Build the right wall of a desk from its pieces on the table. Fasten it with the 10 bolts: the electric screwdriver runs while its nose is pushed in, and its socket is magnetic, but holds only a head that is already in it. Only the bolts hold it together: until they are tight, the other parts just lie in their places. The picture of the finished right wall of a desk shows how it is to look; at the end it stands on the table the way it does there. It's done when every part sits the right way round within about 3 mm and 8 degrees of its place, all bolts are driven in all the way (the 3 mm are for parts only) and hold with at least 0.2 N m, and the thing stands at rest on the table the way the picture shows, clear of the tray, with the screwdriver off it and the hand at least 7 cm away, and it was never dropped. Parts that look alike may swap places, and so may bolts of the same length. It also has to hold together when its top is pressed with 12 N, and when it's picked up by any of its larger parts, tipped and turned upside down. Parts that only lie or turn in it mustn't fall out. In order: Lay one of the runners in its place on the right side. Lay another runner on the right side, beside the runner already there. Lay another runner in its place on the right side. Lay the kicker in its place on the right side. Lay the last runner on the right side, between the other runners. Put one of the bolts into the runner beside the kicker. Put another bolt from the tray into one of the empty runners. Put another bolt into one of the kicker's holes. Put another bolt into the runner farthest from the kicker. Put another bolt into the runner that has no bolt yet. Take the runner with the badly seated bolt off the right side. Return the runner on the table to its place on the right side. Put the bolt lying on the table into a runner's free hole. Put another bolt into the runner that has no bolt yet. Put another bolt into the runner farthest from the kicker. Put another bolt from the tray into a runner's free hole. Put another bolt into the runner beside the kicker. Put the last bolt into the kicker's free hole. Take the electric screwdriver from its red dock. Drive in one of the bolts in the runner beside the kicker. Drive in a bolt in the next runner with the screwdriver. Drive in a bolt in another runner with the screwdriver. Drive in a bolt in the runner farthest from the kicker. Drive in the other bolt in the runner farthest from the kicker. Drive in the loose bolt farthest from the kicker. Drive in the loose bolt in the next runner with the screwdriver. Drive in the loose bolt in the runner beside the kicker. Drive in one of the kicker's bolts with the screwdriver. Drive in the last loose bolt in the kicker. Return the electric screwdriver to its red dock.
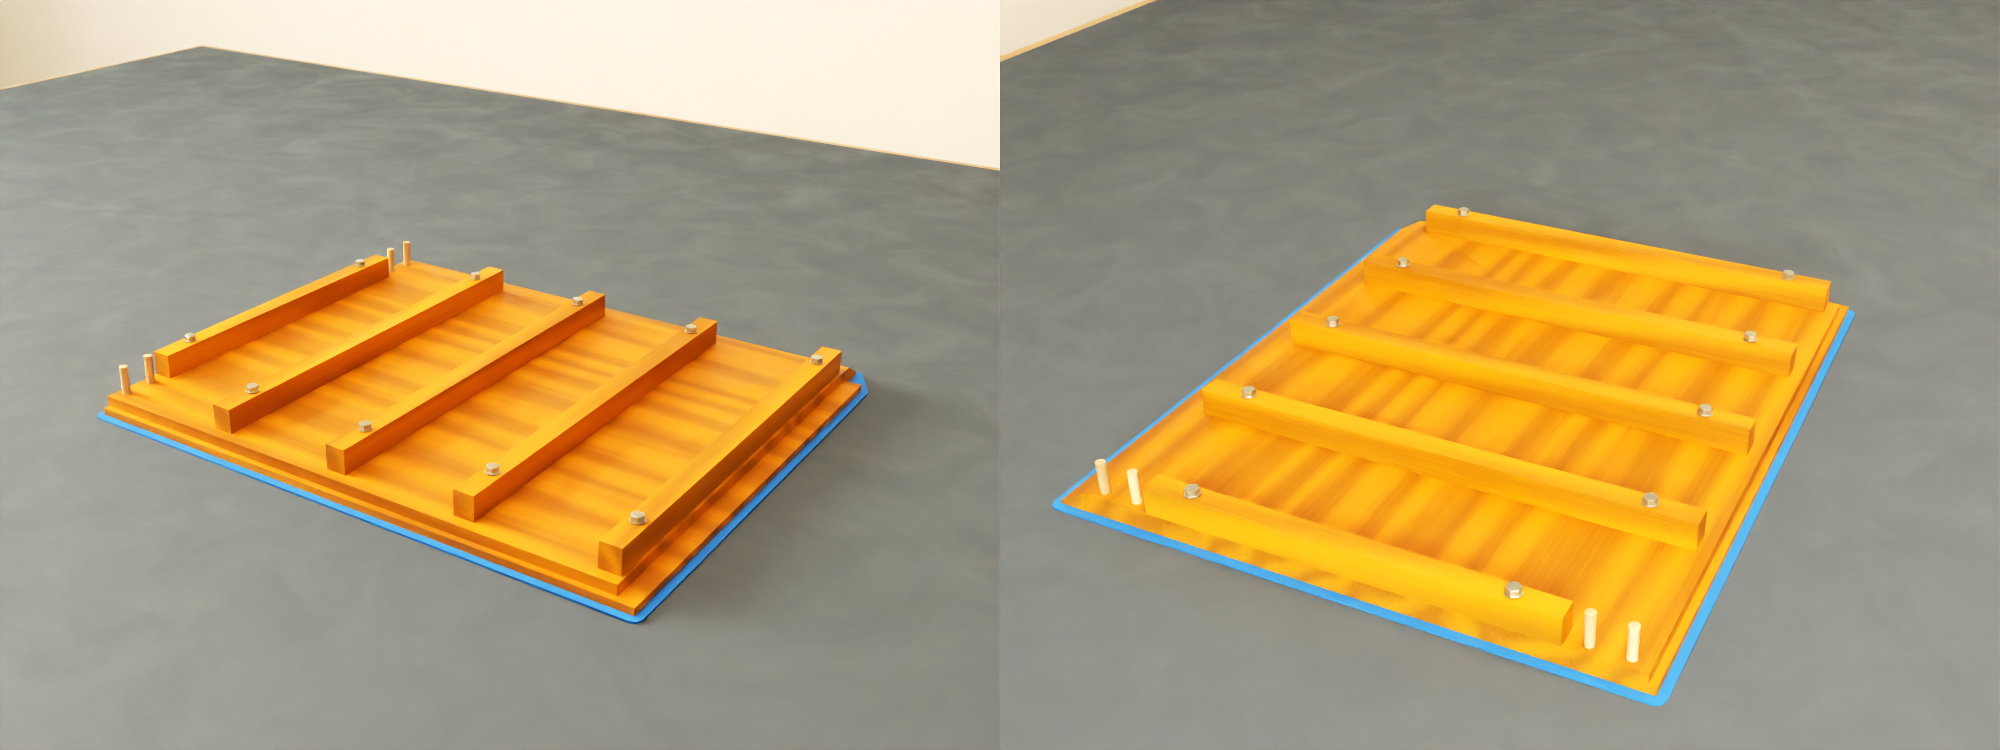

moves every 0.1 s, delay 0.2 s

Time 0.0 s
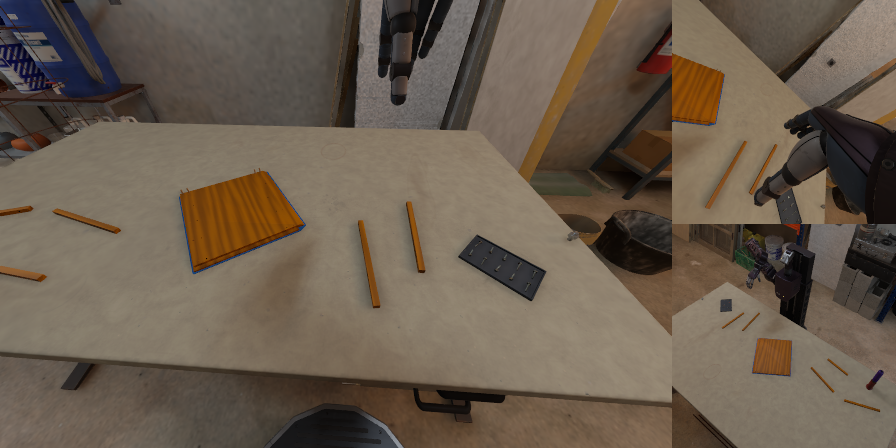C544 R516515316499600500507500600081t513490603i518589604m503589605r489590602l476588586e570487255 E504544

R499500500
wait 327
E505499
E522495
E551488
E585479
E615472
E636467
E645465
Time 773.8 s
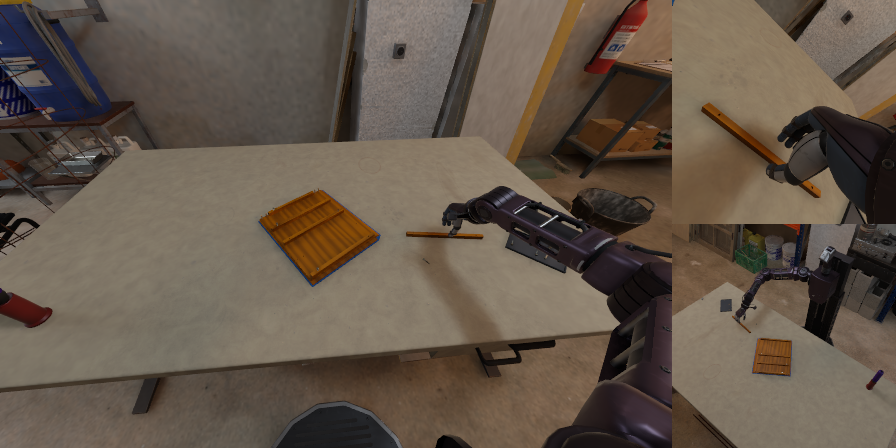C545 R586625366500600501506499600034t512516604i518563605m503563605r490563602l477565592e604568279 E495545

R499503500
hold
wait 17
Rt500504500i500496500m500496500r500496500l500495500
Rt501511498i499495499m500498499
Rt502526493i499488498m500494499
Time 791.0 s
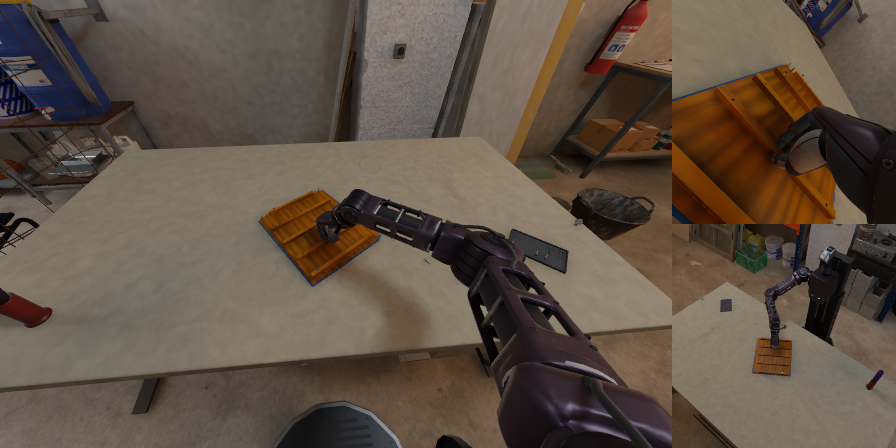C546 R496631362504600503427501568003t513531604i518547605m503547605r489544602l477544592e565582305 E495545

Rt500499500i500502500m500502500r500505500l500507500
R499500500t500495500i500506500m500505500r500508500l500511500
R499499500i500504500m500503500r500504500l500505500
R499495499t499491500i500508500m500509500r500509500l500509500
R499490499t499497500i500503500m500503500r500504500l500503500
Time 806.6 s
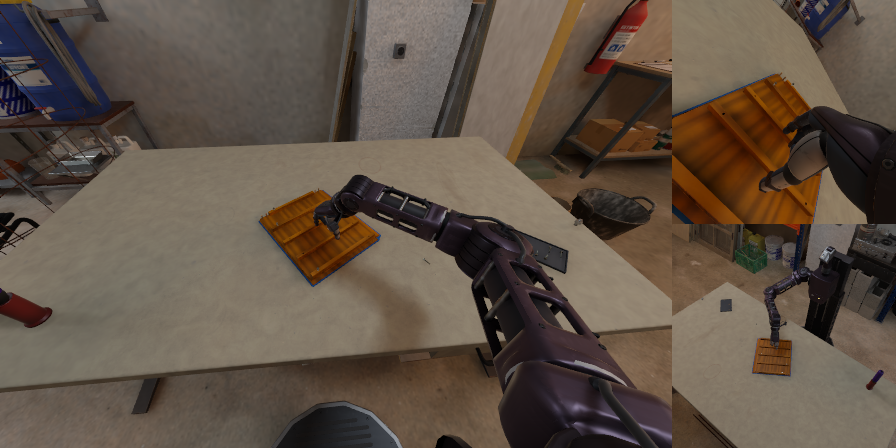C546 R496622362504600503427501568055t512494605i514586605m505536570r492534569l481534571e566578306 E495545

Rm500500497r500500498l500500492
Rr500500497l500501496
B500499501
B499493506
B497483514
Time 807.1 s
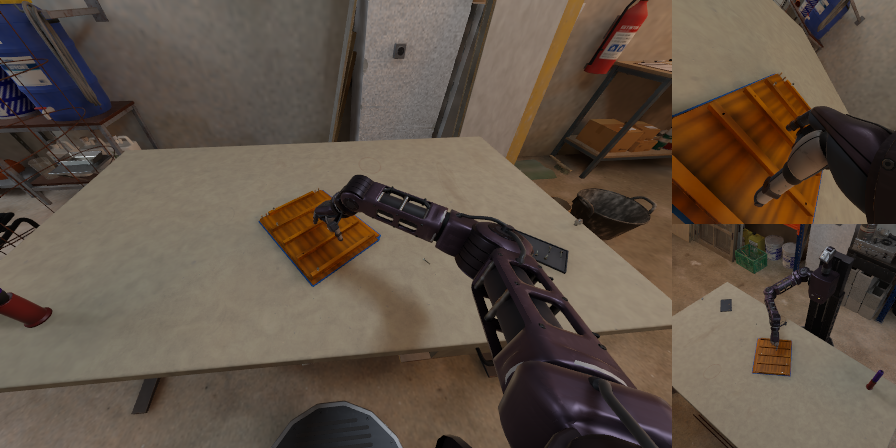C546 R496622362504600503427501568061t513489603i513588604m505537562r492534557l482533550e566578306 E495545

B496473523
B495465530
B494457537
B493449543
B493443548
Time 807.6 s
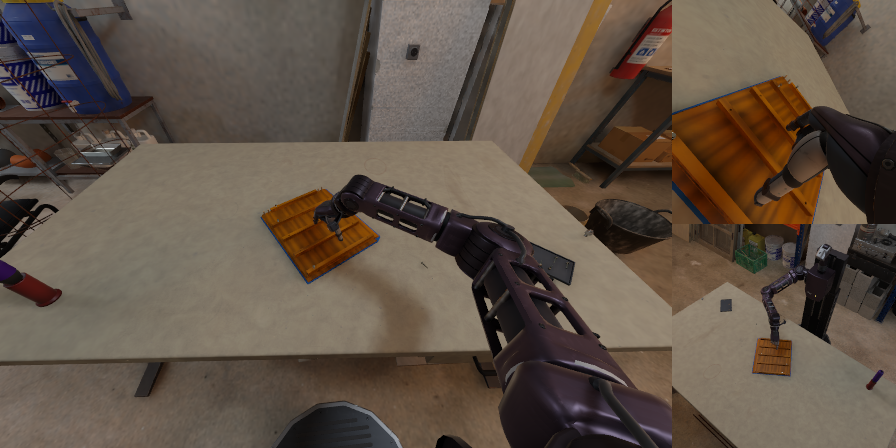C545 R496622362504600503427501568061t512489603i513588604m505537562r492534556l482533550e566578305 E495545

B493440551
B493437553
R499500499 B492436554
B492437554
B493439553
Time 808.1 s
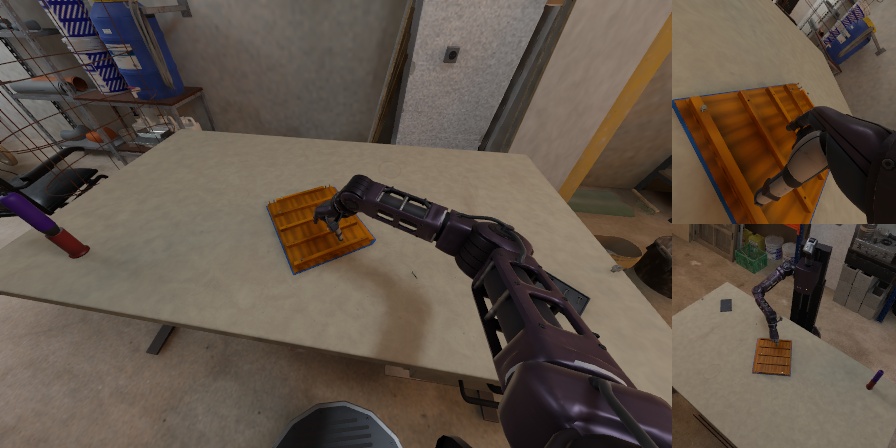C545 R496622362504600503427501568061t512489603i513588604m505537562r492534556l482533550e566578306 E495545

B493442550
B493447545
B494454539
B495462533
B496470526
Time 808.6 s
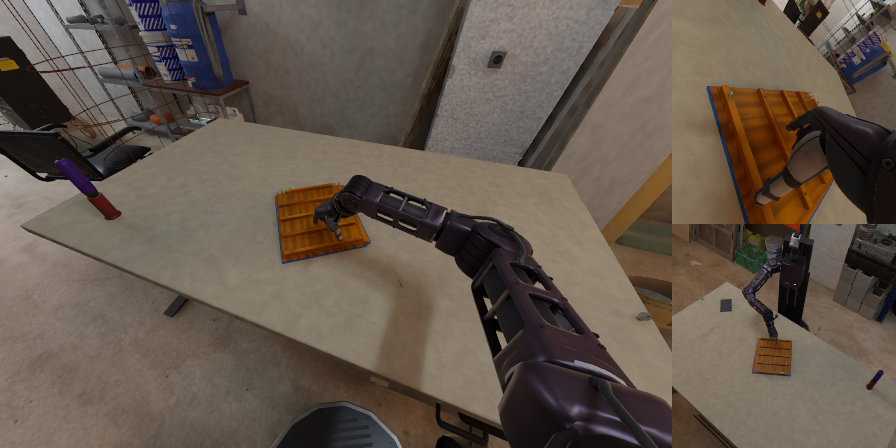C545 R495622362504600503427500568061t512489603i513588604m505537562r492534556l482533550e565578306 E495545

B497479518
B498489509
hold
hold
hold
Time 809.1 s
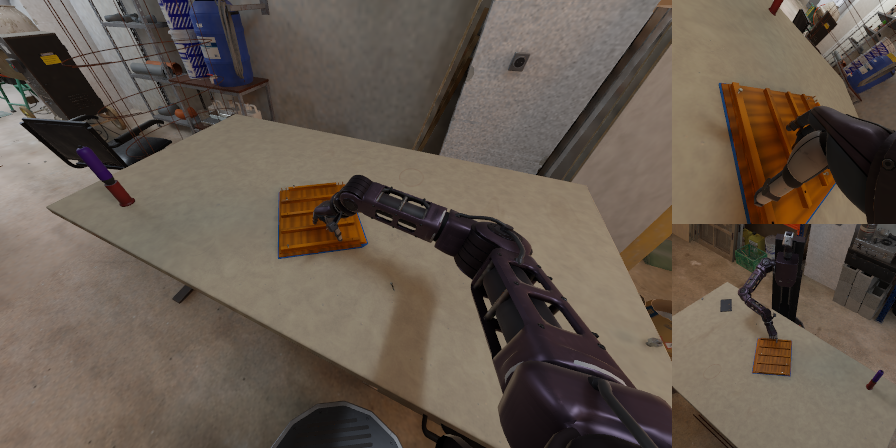C545 R495622362504600503427501568061t512489603i513588604m505537562r492534556l482533550e566578306 E495545

hold
hold
hold
hold
hold
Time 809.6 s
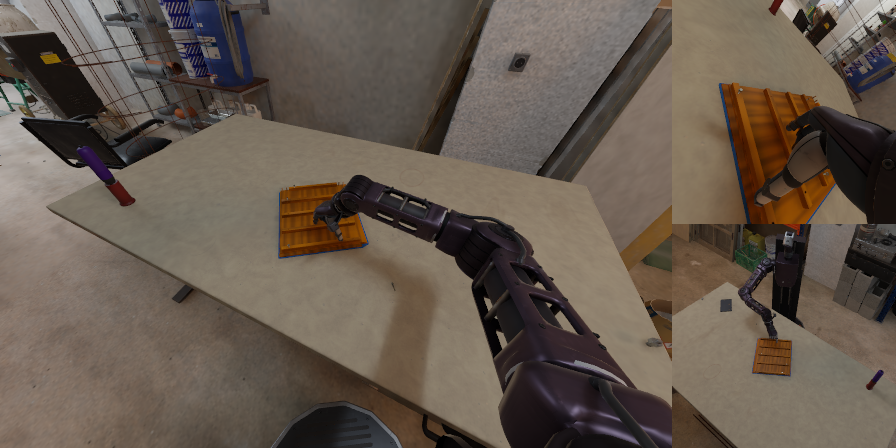C546 R496622362504600503427501568061t512489603i513588604m505537562r492534556l482533550e566578306 E495545

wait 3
R500500498t500507501i499493501
R503500497500498500500t501513497i500488496
R508500494499496501500t500516490i500489494
R513499491498494502500t500513487i500488486
R517499488497492502500t500509491i500492492
R520501485497491502500t500509500i501489498m500499499r500500498l501500499
R523502483496489503500t501516497i502484495m500500497r500500497l501500498
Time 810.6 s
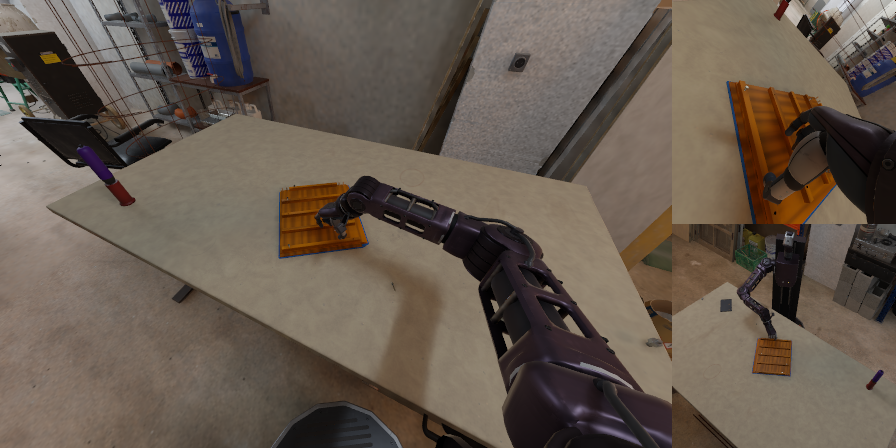C546 R500622359502600501422500563034t513508594i513571595m505537562r492534556l482533550e572578304 E495545

R525502481495488503500t502523493i504478490m500500497
R525501482495488502500t502519491i504481488m500500497r500500497l501500498
R524500483495487502500t502519489i503485491m500500497l500500498
R522499483495486502500t502510495i501493499r500500498
R522499482494485502500t502510496i500494501m500500497r500500498l500500498
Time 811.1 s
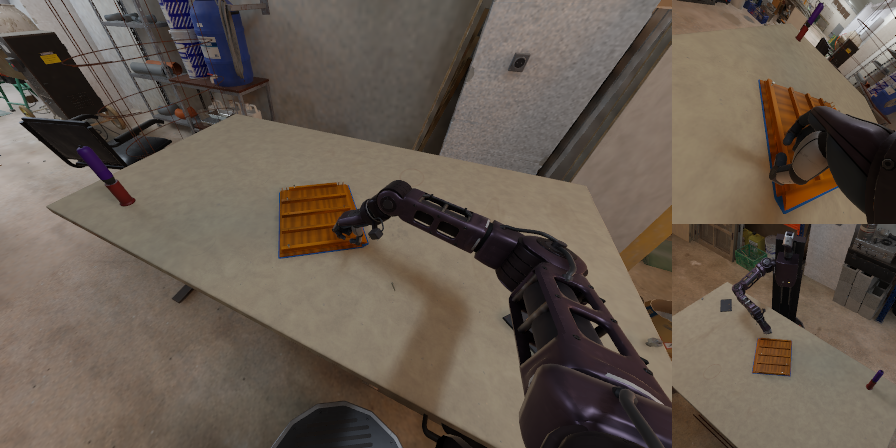C545 R513623350498600494411501545000t515532587i517546584m505537559r492534553l483533548e584578297 E495545

R521500482493484502500t502511496i501490498r500500498
R521500483493483501500t499490504i498508506m500500502r500500501l500500501
R520500484493482501500m500501504r500500502l500500502e504495498
R520500483493482501500t500491503m500500506e504490500
R521501483493483500500i499504501r500500502e505487501
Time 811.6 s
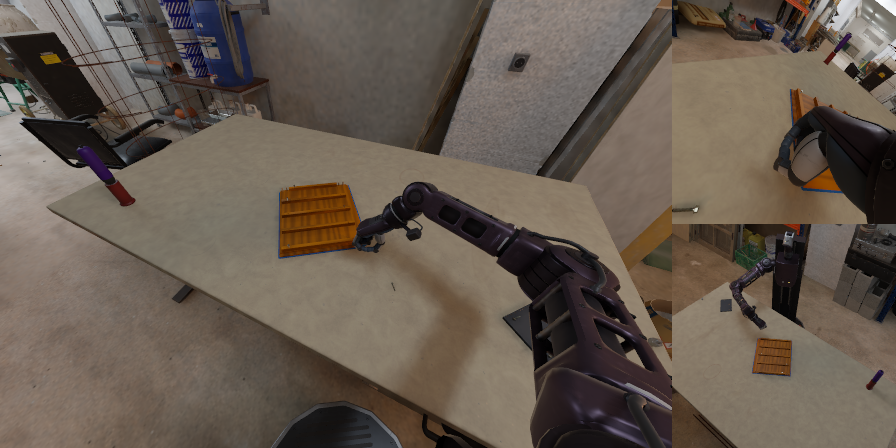C545 R526623339498598481401500513000t515530589i516549590m505537558r492533552l482533547e588578293 E495545

R522504482494484500500l500500501e505487501
R519507484495486500500t500499500m500500501r500500502l500500501e503490500
R515512487496489499500l500500501e501494501
R510516491497493499500l500500501e499498502
R505518494498496499500r499500501l500500501e498499502
